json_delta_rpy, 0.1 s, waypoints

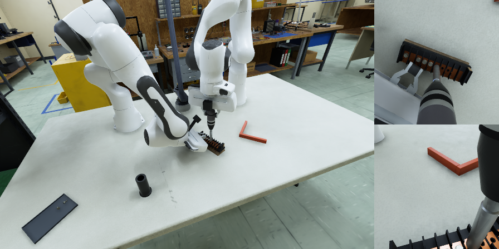R 383 -14 812, -13 92 -37, 99 14 0, 0. L 412 17 950, 1 0 -100, 71 71 1, 35. Camera 993 -254 1360, -78 21 -59, 31 95 -7

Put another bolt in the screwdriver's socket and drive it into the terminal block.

{"right": {"position": {"x": -0.1, "y": -0.2, "z": -2.1}, "rotation": {"roll": 0.3, "pitch": 0.1, "yaw": 0.1}}, "left": {"position": {"x": -0.1, "y": 0.0, "z": -2.0}, "rotation": {"roll": 0.7, "pitch": -0.7, "yaw": -0.2}, "grip": 0.00}}
